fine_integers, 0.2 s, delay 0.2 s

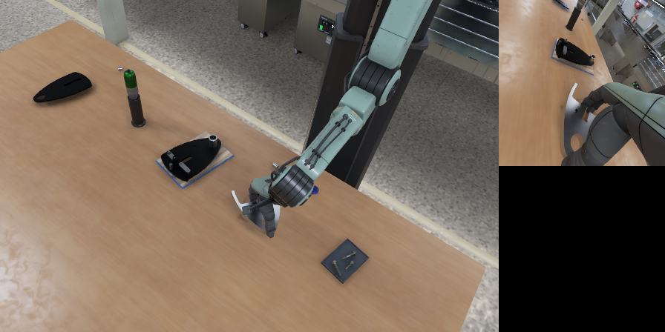R 382 -263 82, 12 9 -99, -91 -39 -14, 99, tips 20 -1 149, 31 117 150, 9 117 150, -14 51 67. Base. Camera 973 -292 998, -63 -3 -77, -13 99 7
38188,-26258,8223,-25035,16520,-687,9865,1984,-63,14889,3062,11713,15008,855,11711,14987,-1424,5126,6750,0,0,0

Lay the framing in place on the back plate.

36365,-25899,10320,-23118,14175,-2130,8372,2081,3396,14778,2963,10023,15208,825,9716,14881,-1428,5134,6752,16,0,0
